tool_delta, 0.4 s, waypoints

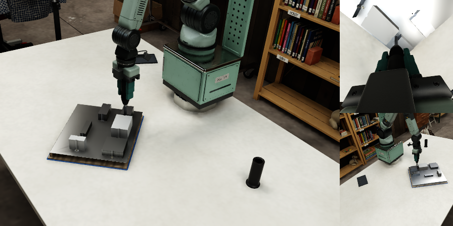R -109 770 1227, 0 100 0, -73 0 69, 33. Camera 1687, 4 57 82, 100 -7 0

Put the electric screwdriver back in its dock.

R499499497500499500467
